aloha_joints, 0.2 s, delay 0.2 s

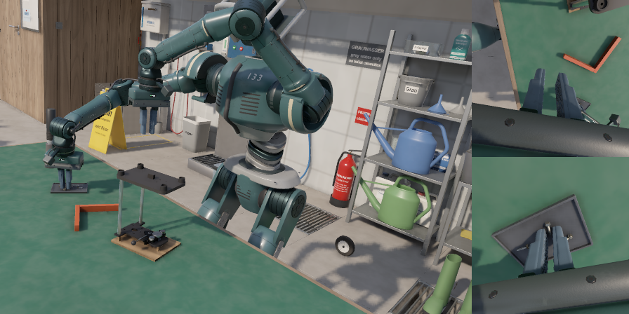R joints 57 55 -76 76 -109 80 -25, 471 -407 779, -10 -10 -99, 73 -68 0, 9. L joints 136 -17 -124 86 -32 60 146, 358 -124 1037, 0 1 -100, 97 -26 0, 16. Torso joints 404. Base. Camera 1056 824 1348, -73 -62 -30, -67 73 13
[2.376, -0.292, -2.159, 1.493, -0.564, 1.048, 2.553, 0.14, 0.999, 0.951, -1.318, 1.319, -1.895, 1.405, -0.439, 0.08, 0.404, 0.000, 0.000, 0.000]

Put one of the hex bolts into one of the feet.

[2.374, -0.293, -2.159, 1.490, -0.564, 1.050, 2.551, 0.14, 0.993, 0.942, -1.321, 1.301, -1.897, 1.394, -0.447, 0.08, 0.403, 0.000, 0.000, 0.000]
